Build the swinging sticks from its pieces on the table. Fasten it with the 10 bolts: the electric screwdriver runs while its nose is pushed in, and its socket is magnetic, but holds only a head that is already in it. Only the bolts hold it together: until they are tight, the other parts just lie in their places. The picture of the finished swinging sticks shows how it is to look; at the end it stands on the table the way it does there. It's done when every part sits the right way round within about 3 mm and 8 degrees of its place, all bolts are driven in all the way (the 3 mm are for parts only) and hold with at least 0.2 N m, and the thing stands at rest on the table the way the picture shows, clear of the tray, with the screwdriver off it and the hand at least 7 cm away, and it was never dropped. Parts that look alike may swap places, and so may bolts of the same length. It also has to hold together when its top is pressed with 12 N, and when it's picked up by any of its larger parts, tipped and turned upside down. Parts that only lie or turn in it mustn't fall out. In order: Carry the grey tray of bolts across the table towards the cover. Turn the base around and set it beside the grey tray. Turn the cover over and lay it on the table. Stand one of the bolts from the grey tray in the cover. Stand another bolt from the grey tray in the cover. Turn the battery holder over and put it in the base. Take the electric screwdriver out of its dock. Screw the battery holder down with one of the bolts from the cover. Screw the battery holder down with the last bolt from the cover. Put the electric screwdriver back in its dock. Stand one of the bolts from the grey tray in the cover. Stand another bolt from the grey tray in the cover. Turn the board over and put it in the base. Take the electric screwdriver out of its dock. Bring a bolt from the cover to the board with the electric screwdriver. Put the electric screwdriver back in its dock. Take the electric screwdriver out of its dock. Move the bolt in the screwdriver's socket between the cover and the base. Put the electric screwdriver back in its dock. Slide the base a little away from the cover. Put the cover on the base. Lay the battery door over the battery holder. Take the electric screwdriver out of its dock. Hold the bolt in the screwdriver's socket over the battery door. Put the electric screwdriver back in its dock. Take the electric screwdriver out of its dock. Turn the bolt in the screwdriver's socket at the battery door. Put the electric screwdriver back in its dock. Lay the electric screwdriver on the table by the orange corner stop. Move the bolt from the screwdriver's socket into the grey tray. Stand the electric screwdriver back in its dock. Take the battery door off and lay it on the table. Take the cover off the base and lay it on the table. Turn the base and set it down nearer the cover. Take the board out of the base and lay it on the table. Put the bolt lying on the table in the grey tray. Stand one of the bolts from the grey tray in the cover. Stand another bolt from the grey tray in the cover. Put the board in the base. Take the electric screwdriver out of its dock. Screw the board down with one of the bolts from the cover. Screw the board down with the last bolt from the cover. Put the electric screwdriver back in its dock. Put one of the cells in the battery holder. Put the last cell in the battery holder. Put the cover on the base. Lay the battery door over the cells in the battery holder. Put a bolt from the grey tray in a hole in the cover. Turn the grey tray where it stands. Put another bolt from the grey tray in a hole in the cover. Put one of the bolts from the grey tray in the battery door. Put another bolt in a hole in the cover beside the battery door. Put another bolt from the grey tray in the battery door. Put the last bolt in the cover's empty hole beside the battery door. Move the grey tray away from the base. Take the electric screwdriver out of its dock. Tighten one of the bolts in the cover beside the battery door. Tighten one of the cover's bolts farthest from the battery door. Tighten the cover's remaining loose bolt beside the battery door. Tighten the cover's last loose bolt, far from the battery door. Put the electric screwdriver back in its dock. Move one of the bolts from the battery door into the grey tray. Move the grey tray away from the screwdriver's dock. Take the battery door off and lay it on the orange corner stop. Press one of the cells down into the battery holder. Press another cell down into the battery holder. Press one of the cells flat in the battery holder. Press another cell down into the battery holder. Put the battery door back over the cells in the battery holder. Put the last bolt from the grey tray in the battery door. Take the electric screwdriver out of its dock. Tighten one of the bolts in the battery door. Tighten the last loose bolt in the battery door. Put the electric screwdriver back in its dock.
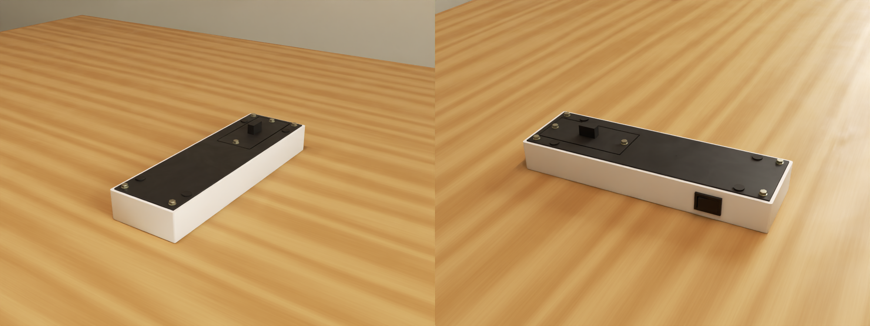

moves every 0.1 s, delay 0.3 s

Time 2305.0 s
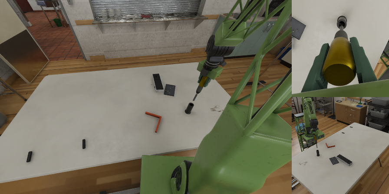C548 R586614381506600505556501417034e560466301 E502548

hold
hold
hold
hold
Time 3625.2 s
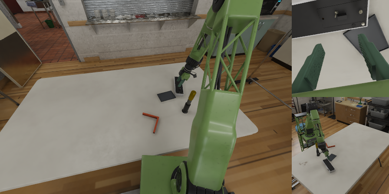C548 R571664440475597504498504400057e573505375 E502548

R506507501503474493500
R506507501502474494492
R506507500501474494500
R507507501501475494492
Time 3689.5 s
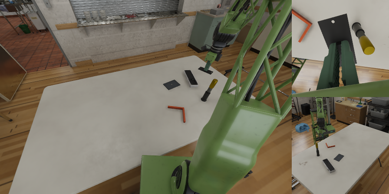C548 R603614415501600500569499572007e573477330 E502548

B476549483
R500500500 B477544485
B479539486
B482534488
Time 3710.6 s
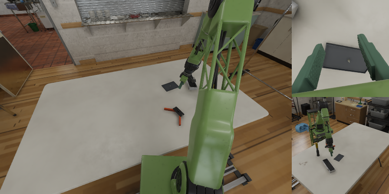C548 R580674443490599508442501418060e573511381 E502548

B515446520
B514450518
B513455516
B510461514
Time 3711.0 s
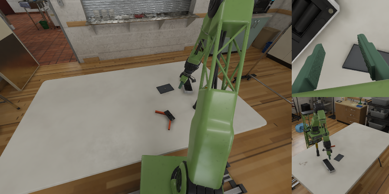C548 R580674443490599508442500418060e573511380 E502548

B507467511
B506474509
B504482507
B502489504
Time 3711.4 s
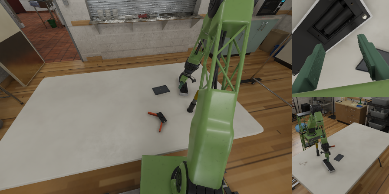C548 R580674443490599508442500418060e573511380 E502548

hold
hold
hold
hold
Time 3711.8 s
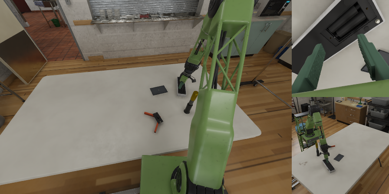C548 R581674443490599508442501418060e573511381 E502548

hold
hold
hold
hold
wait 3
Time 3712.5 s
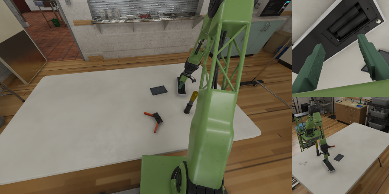C548 R581674443490599508442501418060e573511381 E502548

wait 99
R500500500500498500500
R502500499501492501500
R503500498501485501497
R504501498502479502500
R505501497503476502500
R506501496504474502500
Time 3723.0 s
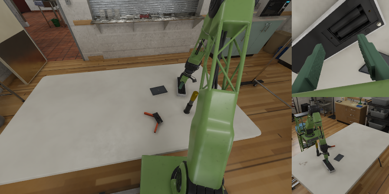C548 R581674443488599508450501414060e574511380 E502548

R505501497504473502495
R505502496504473503500
R505501495505472503500
R505500496506472502500
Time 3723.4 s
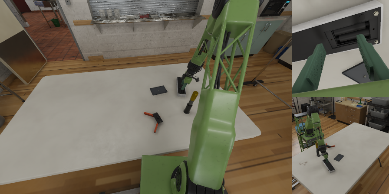C548 R583675441483598507486505401053e578511380 E502548

R504501497506473502495
R504501496506473503500
R505501495506473503500
R506501496507473502500
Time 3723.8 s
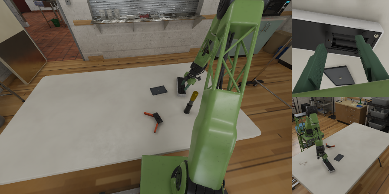C548 R585675440477597507528513405048e582512380 E502548

R506501497507473502496
R506501497507474502500
R505501497508474502495
R504500497509473503500
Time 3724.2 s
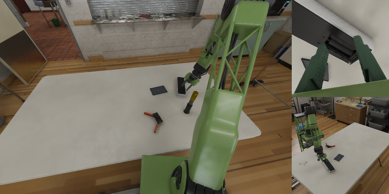C548 R587675438472596506563523426043e587513379 E502548

R504501497509474503500
R504501496508477502500
R502502497507481502500
R500505498504488501500
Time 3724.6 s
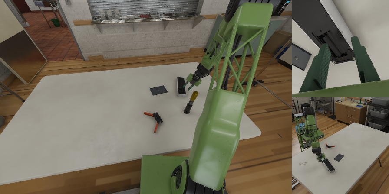C548 R589676436466594505586533461038e591514379 E502548

R499510500502494500500
R496511500
R496511500
R497507500
